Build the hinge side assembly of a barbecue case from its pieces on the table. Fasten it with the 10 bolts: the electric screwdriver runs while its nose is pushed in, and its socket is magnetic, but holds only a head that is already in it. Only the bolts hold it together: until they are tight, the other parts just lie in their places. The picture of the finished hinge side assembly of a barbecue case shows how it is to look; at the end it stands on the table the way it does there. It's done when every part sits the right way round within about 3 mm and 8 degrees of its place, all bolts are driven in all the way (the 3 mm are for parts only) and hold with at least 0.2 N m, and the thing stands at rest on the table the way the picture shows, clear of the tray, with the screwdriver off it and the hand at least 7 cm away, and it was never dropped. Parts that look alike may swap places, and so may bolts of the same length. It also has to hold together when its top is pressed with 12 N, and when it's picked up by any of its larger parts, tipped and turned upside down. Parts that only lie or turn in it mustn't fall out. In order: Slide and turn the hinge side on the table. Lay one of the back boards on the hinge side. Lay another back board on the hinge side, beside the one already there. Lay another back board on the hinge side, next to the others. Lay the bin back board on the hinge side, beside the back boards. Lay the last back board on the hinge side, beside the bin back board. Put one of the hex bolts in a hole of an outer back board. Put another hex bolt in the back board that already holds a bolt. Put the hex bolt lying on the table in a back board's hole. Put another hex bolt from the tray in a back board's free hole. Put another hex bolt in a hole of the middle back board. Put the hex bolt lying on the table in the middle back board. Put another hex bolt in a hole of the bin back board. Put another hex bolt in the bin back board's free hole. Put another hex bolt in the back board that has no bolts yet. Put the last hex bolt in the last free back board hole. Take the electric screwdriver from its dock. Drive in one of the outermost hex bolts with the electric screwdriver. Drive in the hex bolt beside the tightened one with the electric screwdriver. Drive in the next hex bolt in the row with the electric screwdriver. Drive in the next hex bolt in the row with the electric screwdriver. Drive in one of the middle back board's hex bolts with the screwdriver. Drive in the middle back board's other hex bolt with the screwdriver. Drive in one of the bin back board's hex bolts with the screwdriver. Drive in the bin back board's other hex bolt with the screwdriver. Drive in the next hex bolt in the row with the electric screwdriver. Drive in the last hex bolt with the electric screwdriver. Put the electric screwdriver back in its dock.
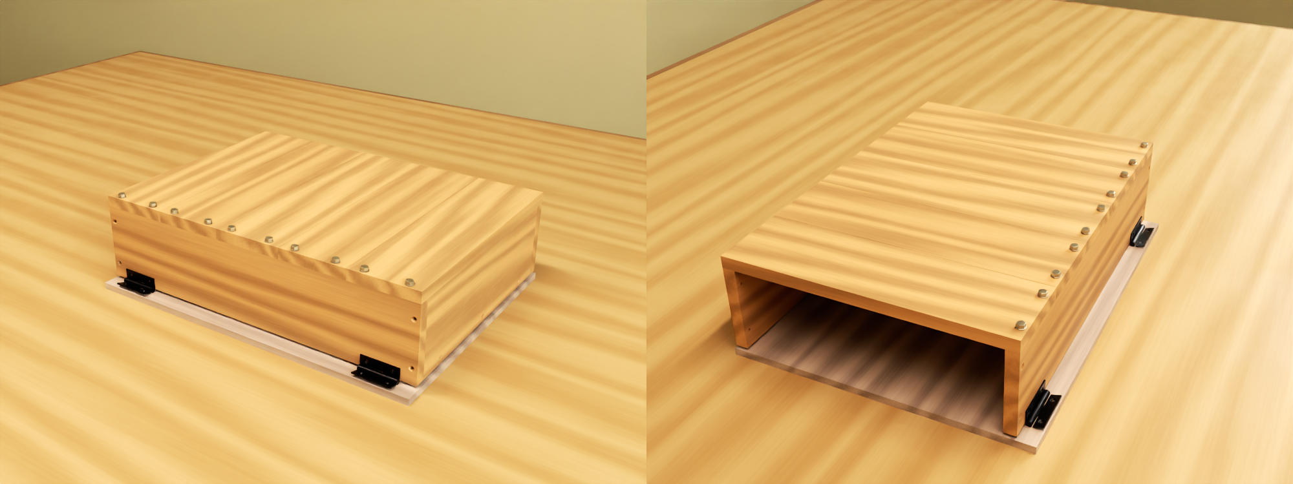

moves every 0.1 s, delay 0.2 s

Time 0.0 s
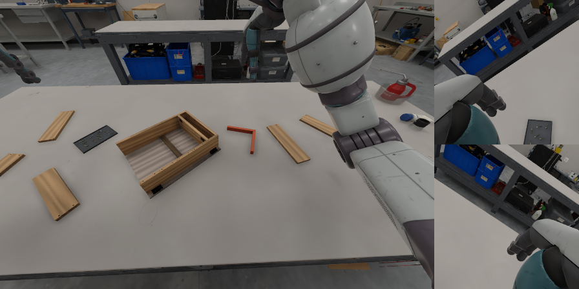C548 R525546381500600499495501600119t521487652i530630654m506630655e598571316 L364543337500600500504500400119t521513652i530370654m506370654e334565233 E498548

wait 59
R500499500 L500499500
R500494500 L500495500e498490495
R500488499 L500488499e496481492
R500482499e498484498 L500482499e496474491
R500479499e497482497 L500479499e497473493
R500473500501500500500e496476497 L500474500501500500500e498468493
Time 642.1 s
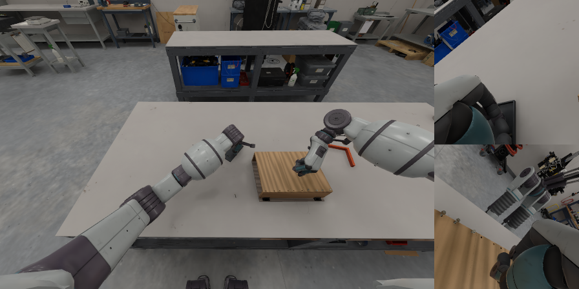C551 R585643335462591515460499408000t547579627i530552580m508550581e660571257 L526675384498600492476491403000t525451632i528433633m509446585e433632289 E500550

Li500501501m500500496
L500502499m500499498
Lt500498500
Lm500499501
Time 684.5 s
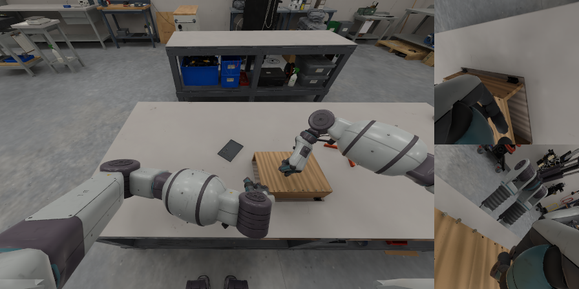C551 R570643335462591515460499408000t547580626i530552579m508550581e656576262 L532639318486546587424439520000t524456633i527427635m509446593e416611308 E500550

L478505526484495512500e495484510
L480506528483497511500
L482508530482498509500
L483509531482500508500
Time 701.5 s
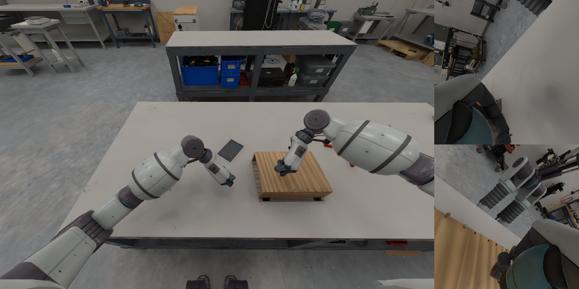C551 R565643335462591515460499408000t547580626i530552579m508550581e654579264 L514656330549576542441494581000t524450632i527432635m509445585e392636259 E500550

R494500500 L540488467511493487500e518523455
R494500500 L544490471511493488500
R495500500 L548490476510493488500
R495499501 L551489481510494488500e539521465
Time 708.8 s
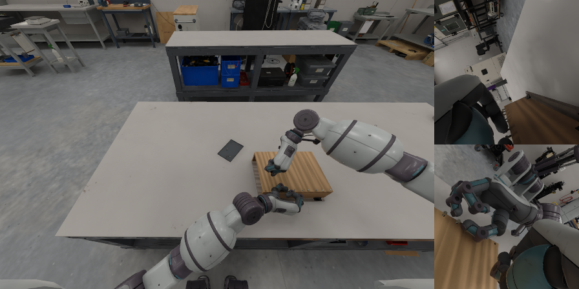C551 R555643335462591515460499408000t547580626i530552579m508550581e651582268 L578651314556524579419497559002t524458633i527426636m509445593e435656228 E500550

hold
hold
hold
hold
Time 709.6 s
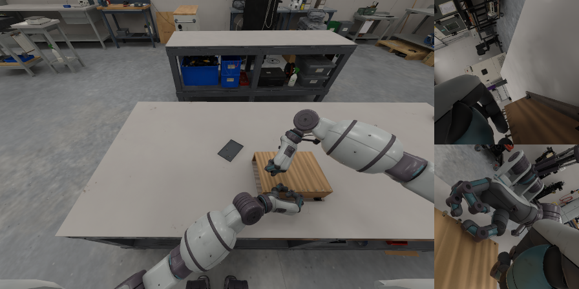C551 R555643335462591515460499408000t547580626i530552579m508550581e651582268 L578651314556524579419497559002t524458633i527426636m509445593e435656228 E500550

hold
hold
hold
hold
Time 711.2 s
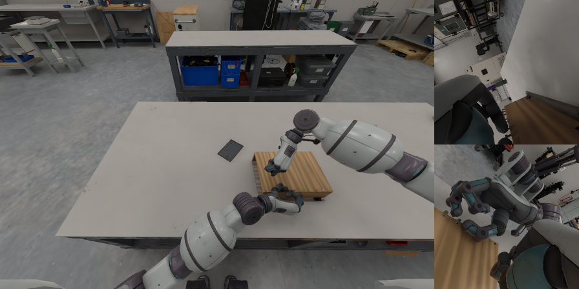C551 R555643335462591515460499408000t547580626i530552579m508550581e651582268 L578651314556524579419497559002t524458633i527426636m509445593e435656228 E500550

hold
hold
hold
hold
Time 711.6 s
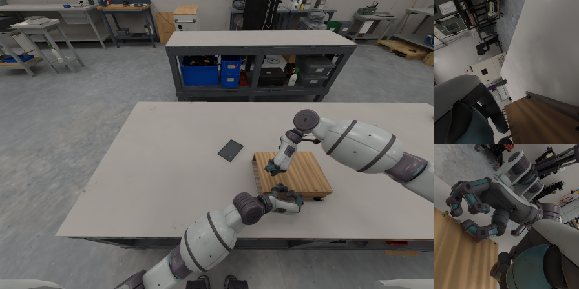C551 R555643335462591515460499408000t547580626i530552579m508550581e651582268 L578651314556524579419497559002t524458633i527426636m509445593e435656228 E500550

hold
hold
hold
hold
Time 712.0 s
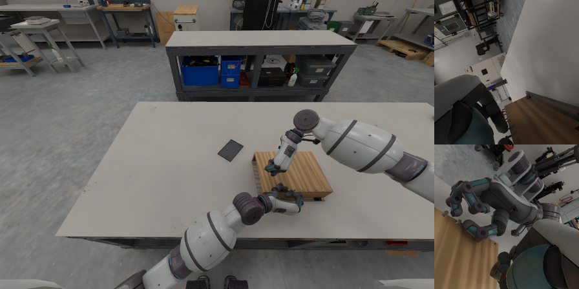C551 R555643335462591515460499408000t547580626i530552579m508550581e651582268 L578651314556524579419497559002t524458633i527426636m509445593e435656228 E500550

hold
hold
hold
hold
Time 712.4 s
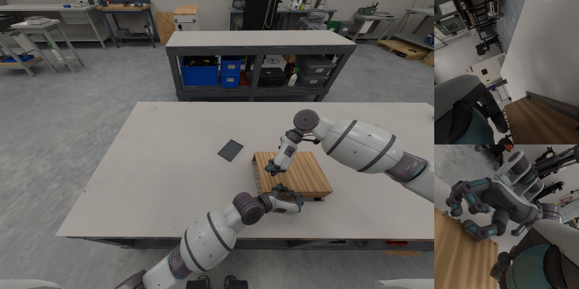C551 R555643335462591515460499408000t547580626i530552579m508550581e651582268 L578651314556524579419497559002t524458633i527426636m509445593e435656228 E500550

hold
hold
hold
hold
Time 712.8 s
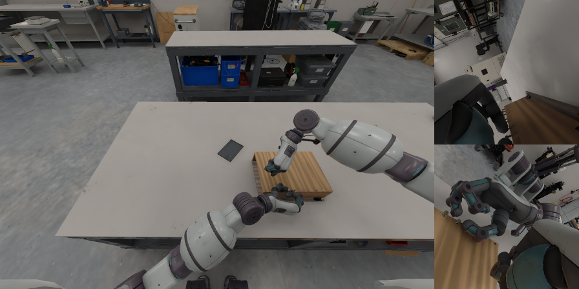C551 R555643335462591515460499408000t547580626i530552579m508550581e651582268 L578651314556524579419497559002t524458633i527426636m509445593e435656228 E500550

hold
hold
L499499499
L497498497
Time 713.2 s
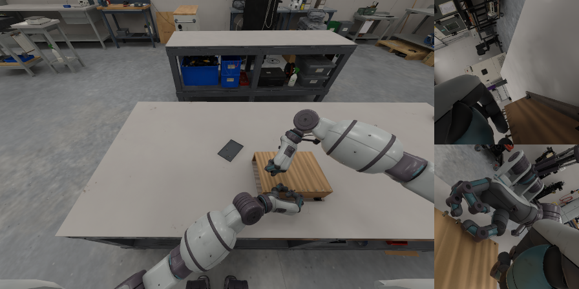C551 R555643335462591515460499408000t547580626i530552579m508550581e651582268 L578651314556524579419497559002t524458633i527426636m509445593e435656228 E500550

L495494494e500500489
L494489492t500499500
L493482491
L490479492499500501500
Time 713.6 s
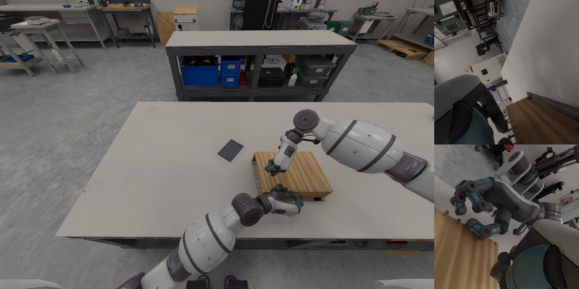C551 R555643335462591515460499408000t547580626i530552579m508550581e651582268 L576649312556524579419497559001t524457633i527426636m509445593e435656225 E500550

L481480494497501503500t500498499i500502499m500500499
L470485496496502505500m500500496e482498502
R499500500 L457495498493503508500
L449503500491504510500t500500501i500500501m500500502e460493516
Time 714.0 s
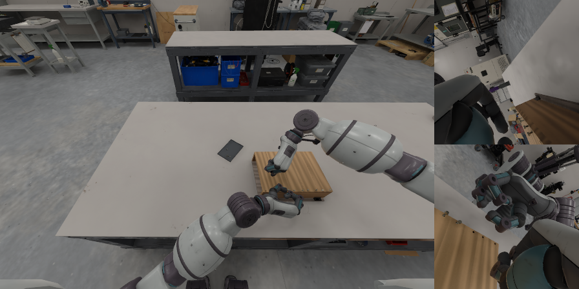C551 R555643335462591515460499408000t547580626i530552579m508550581e650582268 L569641309556529577420495560000t524456633i527427635m509445591e431656224 E500550

L445507506489505511500e456489525
L445509511488506513500
L447509517488506514500e462483539
L450510522487506514500
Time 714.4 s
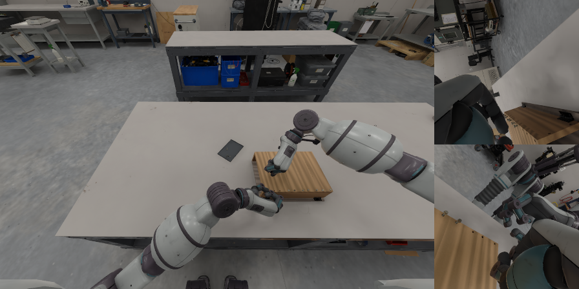C550 R555643335462591515460499408000t547580626i530552579m508550581e651582268 L548644310555548568425493566000t524456633i527427636m509445593e414652233 E500550

L454510525487506514500
L458510529486507515500e482480549
L463510533486507516500
L469510537486506515500
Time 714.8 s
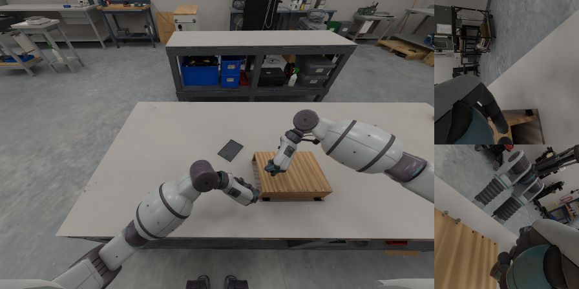C550 R555643335462591515460499408000t547580626i530552579m508550581e651582268 L528649318550568554433491574000t524456633i527427636m509445593e402644249 E500550

L474511542487506515500
L478511545486506515500
L483510548486506516500
L487511551486506516500e528476558
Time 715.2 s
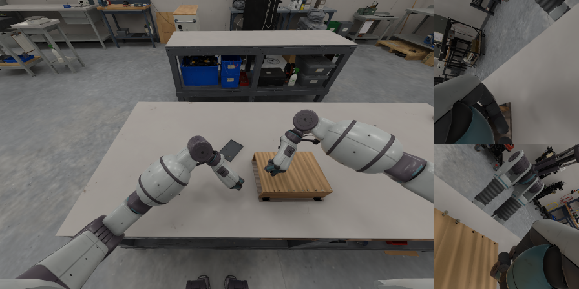C550 R555643335462591515460499408000t547580626i530552579m508550581e651582268 L516654333538585535441493581000t524456633i527427636m509445593e403636270 E500550

L493511554487507515500
L498511556488506515500
L504510558489506514500
L508510557489505513500
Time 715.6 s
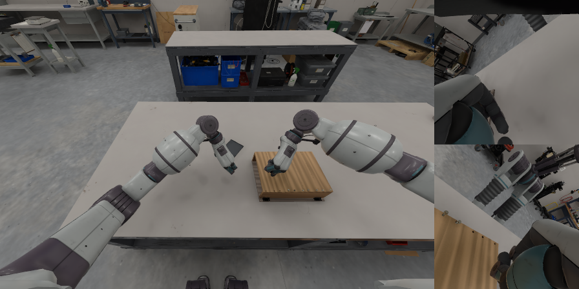C551 R555643335462591515460499408000t547580626i530552579m508550581e651582268 L512659354522596515450498587000t524456633i527427636m509445593e415625293 E500550

L511509552491504512500e550453552
L513507547493504511500e546444550
L510505539495503508500e540447541
L508504529497502506500e535459528
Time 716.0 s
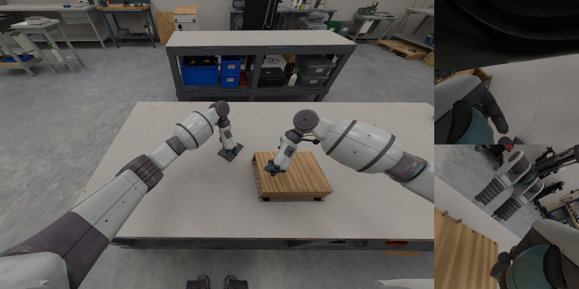C551 R555643335462591515460499408000t547580626i530552579m508550581e651582268 L515663374507600499457504590000t524456633i527427636m509445593e436606315 E500550

L504502517
hold
hold
hold
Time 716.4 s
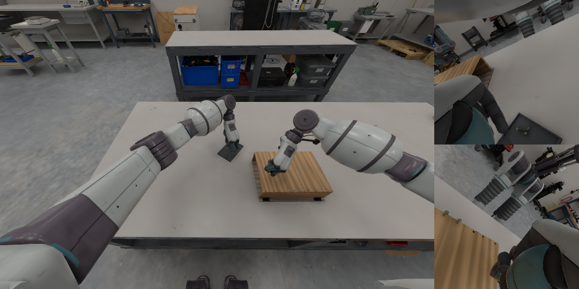C551 R555643335462591515460498408000t547580626i530552579m508550581e650582268 L517664382502600496458505591000t524456633i527427636m509445593e446595322 E500550

L500500501500500500500
hold
hold
hold
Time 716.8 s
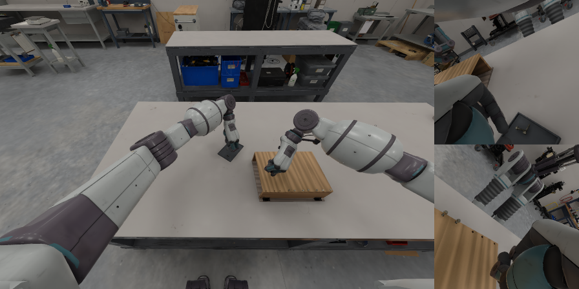C551 R555643335462591515460499408000t547580626i530552579m508550581e651582268 L517664382502600496458504591000t524456633i527427636m509445593e446595322 E500550

R500500500
hold
hold
hold
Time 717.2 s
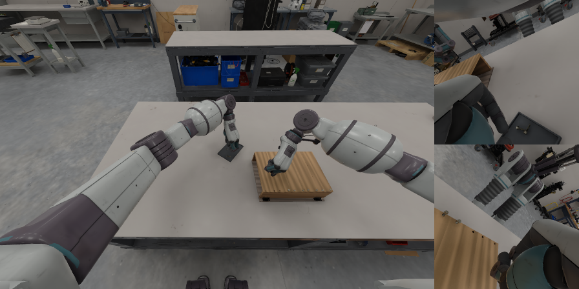C551 R555643335462591515460499408000t547580626i530552579m508550581e651582268 L517664382502600496458504591000t524456633i527427636m509445593e446595323 E500550

hold
hold
hold
hold
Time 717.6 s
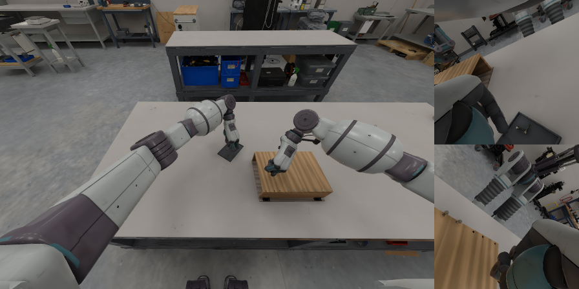C551 R555643335462591515460499408000t547580626i530552579m508550581e651582268 L517664382502600496458504591000t524456633i527427636m509445593e446595322 E500550

hold
hold
hold
hold
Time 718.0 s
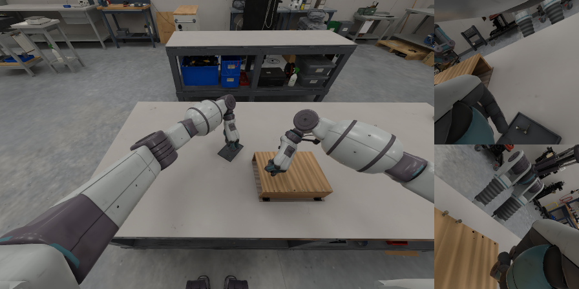C551 R555643335462591515460499408000t547580626i530552579m508550581e651582268 L517664382502600496458504591000t524456633i527427636m509445593e446595322 E500550

hold
hold
hold
hold
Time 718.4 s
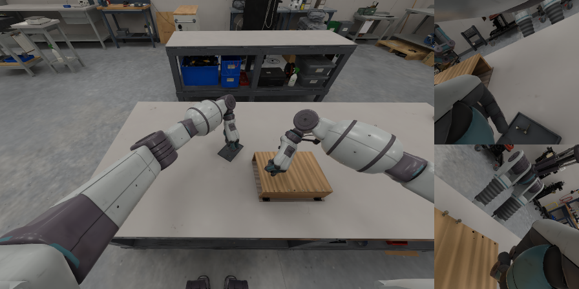C551 R555643335462591515460499408000t547580626i530552579m508550581e651582268 L517664382502600496458504591000t524456633i527427636m509445593e446595322 E500550

hold
hold
hold
hold
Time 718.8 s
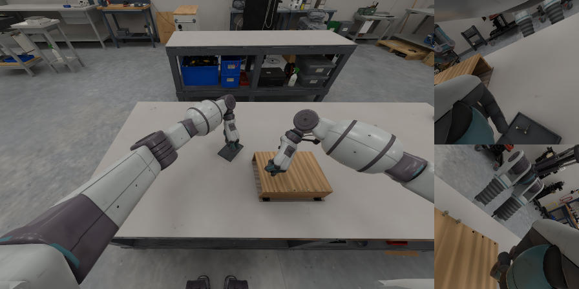C551 R555643335462591515460499408000t547580626i530552579m508550581e651582268 L517664382502600496458504591000t524456633i527427636m509445593e446595322 E500550

hold
hold
hold
hold
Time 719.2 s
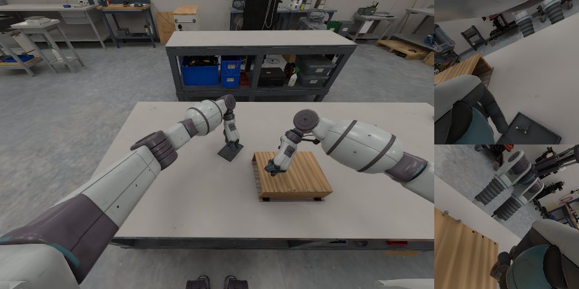C551 R555643335462591515460499408000t547580626i530552579m508550581e651582268 L517664382502600496458504591000t524456633i527427636m509445593e446595322 E500550

hold
hold
hold
hold
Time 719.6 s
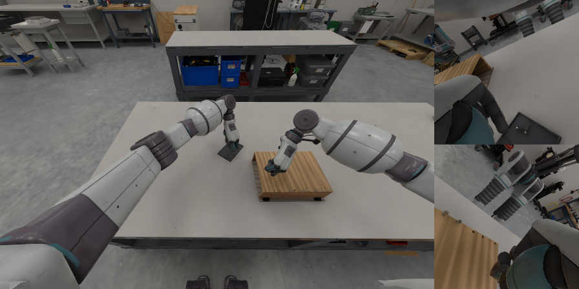C551 R555643335462591515460499408000t547580626i530552579m508550581e651582268 L517664382502600496458504591000t524456633i527427636m509445593e446595322 E500550

hold
hold
hold
hold
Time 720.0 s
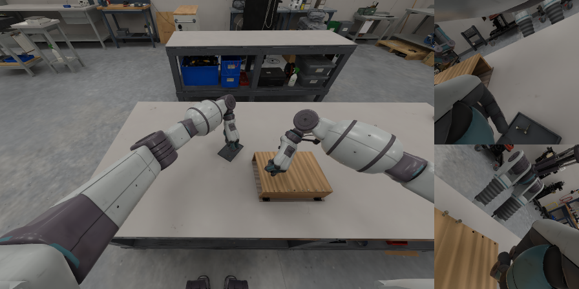C551 R555643335462591515460499408000t547580626i530552579m508550581e651582268 L517664382502600496458504591000t524456633i527427636m509445593e446595322 E500550

hold
hold
hold
hold
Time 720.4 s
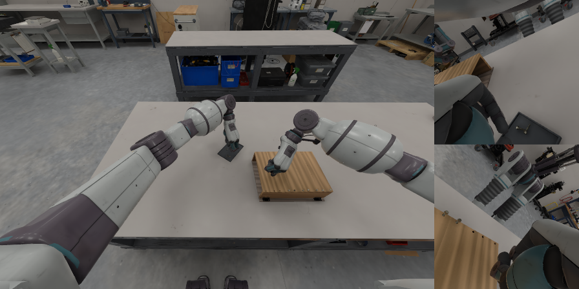C551 R555643335462591515460499408000t547580626i530552579m508550581e651582268 L517664382502600496458504591000t524456633i527427636m509445593e446595322 E500550

hold
hold
hold
hold
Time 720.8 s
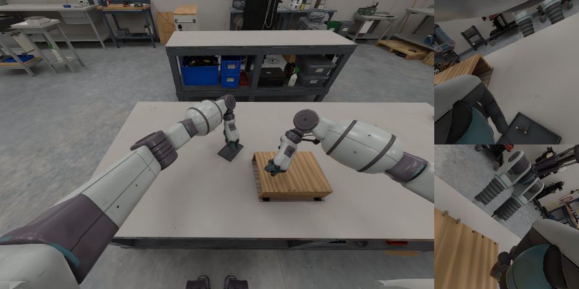C551 R555643335462591515460499408000t547580626i530552579m508550581e651582268 L517664382502600496458504591000t524456633i527427636m509445593e446595322 E500550

hold
Le497493504
Le494486507
Le493482509
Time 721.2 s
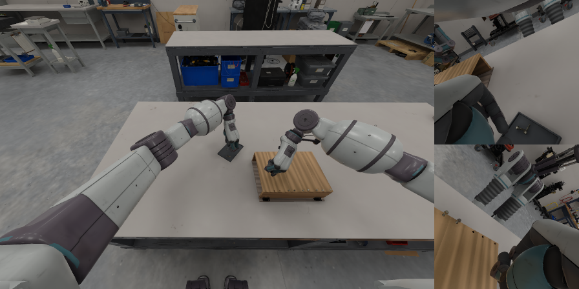C551 R555643335462591515460499408000t547580626i530552579m508550581e651582268 L517664382502600496458504591000t524456633i527427636m509445593e446594323 E500550

Le494483508
Le494484508
Le495484508
hold
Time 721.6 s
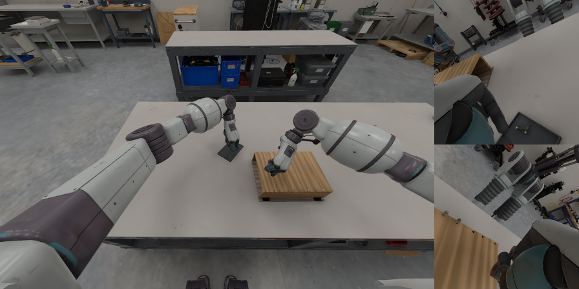C551 R555643335462591515460499408000t547580626i530552579m508550581e651582268 L517664382501600496458504591000t524456633i527427636m509445593e443587326 E500550

hold
hold
hold
hold
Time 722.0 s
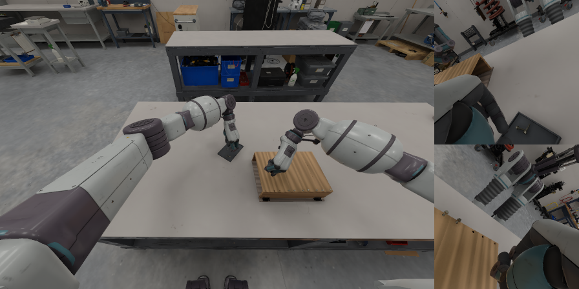C551 R555643335462591515460499408000t547580626i530552579m508550581e651582268 L517664382502600496458504591000t524456633i527427636m509445593e443585327 E500550

hold
hold
hold
hold
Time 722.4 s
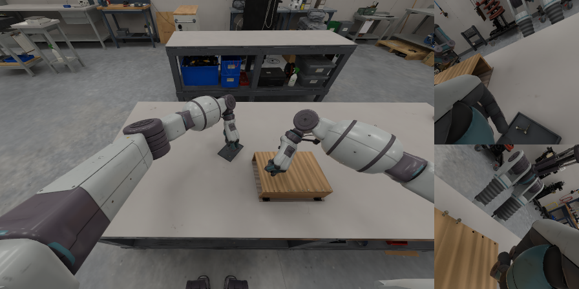C551 R555643335462591515460499408000t547580626i530552579m508550581e651582268 L517664382502600496458504591000t524456633i527427636m509445593e443585327 E500550

hold
hold
L499500500500499501500
R501499501500502500500 L496498500500498502500
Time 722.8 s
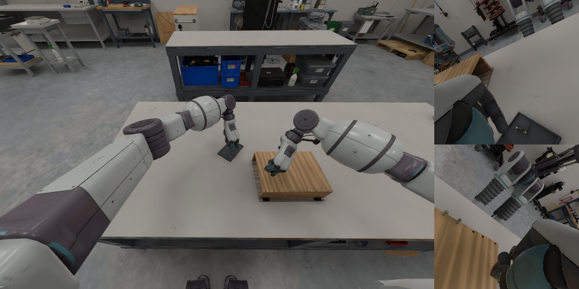C551 R555643335462591515460499408000t547580626i530552579m508550581e651582268 L517664382502600496458504591000t524456633i527427636m509445593e443585327 E500550

R502498502499504500500 L490496500500495504500
R503496503499506500500 L483492501500491508500
R504495505498508500500 L476490501500488511500e478490502
R505493506498510500500 L473488502500487512500
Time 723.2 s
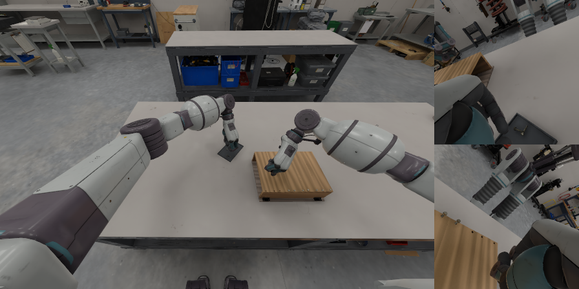C551 R555642336463592516456498410000t547580626i530552579m508550581e651582267 L513662382496600496452501588000t524456633i527427636m509445593e438584328 E500550

R505493506498511500500 L472488502500486512500
R505494506498511501500 L473489501501485512500
R505494506498511501500 L473489502501484512500
R506493506498511500500 L473489502501484511500
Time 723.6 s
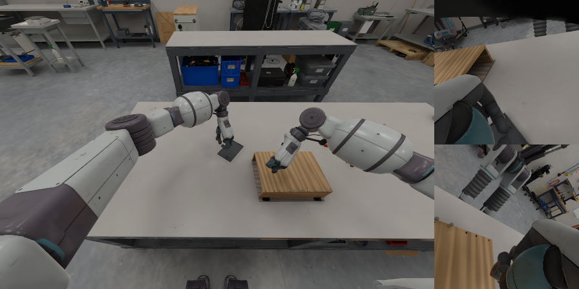C551 R557640338466592518443495418000t547580626i530552579m508550581e653580265 L501658383479598495436491576000t524456633i527427636m509445593e428580328 E500550

R506494506497511500500 L474490501501484511500e475489500
R505494506497511501500e506492495 L474490502502484511500
R505494506498510501500 L475490502502483511500
R506493506498510500500 L475490503502483510500
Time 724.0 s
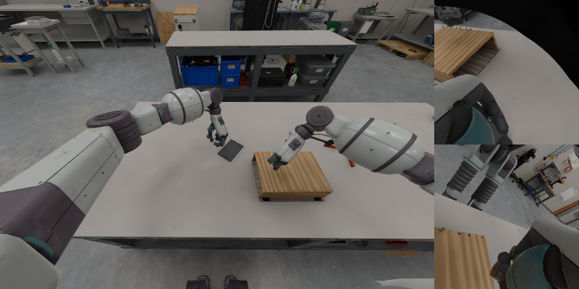C551 R560637341468593519431491428000t547580626i530552579m508550581e655577263 L490653383465593490423478560000t524456633i527427636m509445593e418576328 E500550

R505493506498511500500 L475490502503483509500
R505493506498511500500 L475491502503483509500
R506493506498511501500 L476490501503483509500
R506494506498511501500 L476491501503483509500
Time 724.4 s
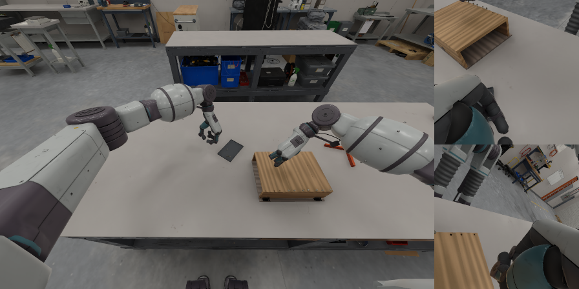C551 R562634344472594521421490440000t547580626i530552579m508550581e657574260 L479649384456588484415464539000t524456633i527427636m509445593e409572326 E500550

R506494506498511500500 L476491502503483508500e479488495
R505494506498510500500 L477491502503483508500
R505494506498510500500 L477492502503482508500
R505494506498511500500 L477493501503482508500
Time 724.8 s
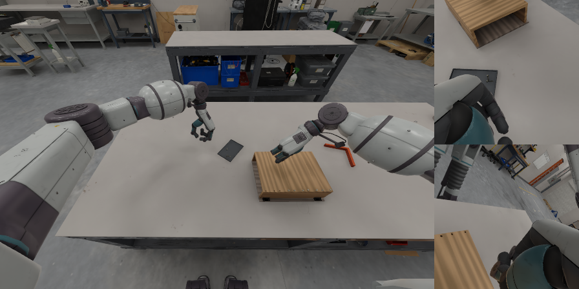C551 R565631346475594522413488453000t547580626i530552579m508550581e659572258 L469645384450583476413453516000t524456633i527427636m509445593e400568324 E500550

R505493506498511500500 L476491502504482507500
R505493506498511501500 L477490502504482507500
R505494506498511501500 L477492502504482507500e481489493
R506494506498511500500 L478492502504482507500
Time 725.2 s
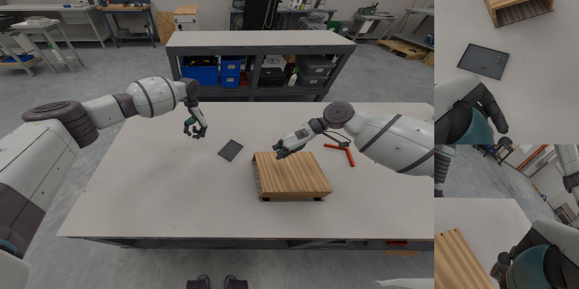C551 R567629349478595522407486467000t547580626i530552579m508550581e660570256 L460641385449579467418443491000t524456633i527427636m509445593e392565321 E500550

R506494506498510500500 L478491503505482506500
R505494506498511501500 L478492502504482506500
R505493506498511501500 L478492502504482506500
R505493507498511500500 L478492501504482506500
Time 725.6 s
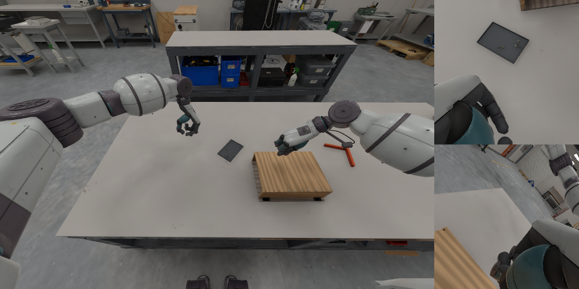C551 R569627351481596522403485482000t547580626i530552579m508550581e662568253 L450638385451577459429437468000t524456633i527427636m509445593e385561318 E500550

R505493507498511500500 L478492501505482506500e482490491
R505493506498510500500 L478492501505482505500
R505493506498510500500 L479491502505482505500
R505493506498511500500 L479491502505482505500
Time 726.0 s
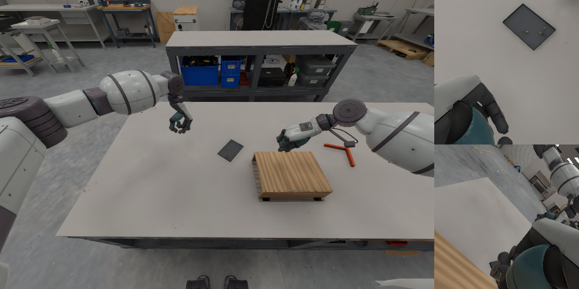C551 R571624354484596521401484498000t547580626i530552579m508550581e663565252 L442635385456576452445435447000t524456633i527427636m509445593e378557314 E500550

R505494506498511500500 L478492502505482505500
R506494506498511500500e503490496 L478492501505482505500
R505494506498511501500 L479491501505482505500
R505493506498511501500 L480491501506482505500
